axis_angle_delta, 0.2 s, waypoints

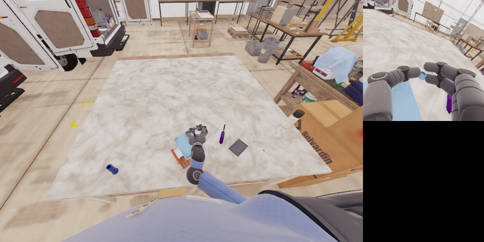R 625 -148 248, 93 -13 -33, -3 -95 30, 6, tips 0 -17 159, 15 9 158, -15 14 160. Base. Head -4 51. Camera 128 -11 959, 62 -4 -78, -7 -100 0

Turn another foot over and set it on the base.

position: 0.7 3.0 -0.5; rotation: 0.28 -0.80 -0.53 7.6; gripper: 0.0; thumb: 0.0 0.5 -0.3; index: 0.0 0.1 0.0; middle: 0.0 -0.7 -0.3
base: 0.0 0.0 0.0
